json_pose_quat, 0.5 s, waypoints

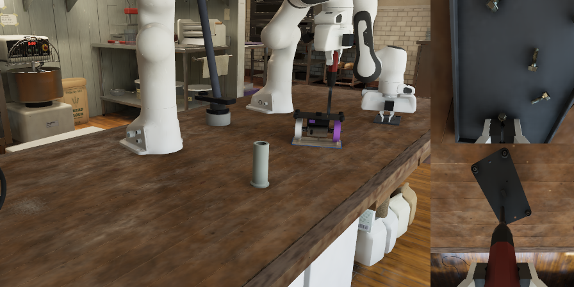R 460 11 277, 0 0 -100, 0 100 0, 27. L 513 449 15, 0 0 -100, 93 38 0, 2. Camera 974 -1153 396, -62 72 -30, 76 65 0
{"right": {"position": [0.460, 0.011, 0.277], "rotation": [0.001, 0.000, 1.000, 0.002], "gripper": 0.027}, "left": {"position": [0.513, 0.449, 0.015], "rotation": [0.002, -0.558, -0.830, 0.000], "gripper": 0.002}}

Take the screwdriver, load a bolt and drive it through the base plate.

{"right": {"position": [0.460, 0.011, 0.271], "rotation": [0.002, -0.001, 1.000, 0.003], "gripper": 0.000}, "left": {"gripper": 0.004}}
